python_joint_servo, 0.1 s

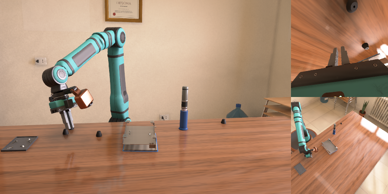R joints 59 2 113 19 65 -93, 424 -467 71, 26 14 -95, -44 90 1, 11. Base. Camera 1427 -802 418, -78 58 -21, 59 80 2
arm.servo_j([1.026, 0.033, 1.966, 0.340, 1.138, -1.619])
arm.gripper.move(0.011)
base.move(0.000, 0.000, 0.000)

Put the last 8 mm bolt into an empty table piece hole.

arm.servo_j([1.069, 0.068, 1.926, 0.176, 1.128, -1.497])
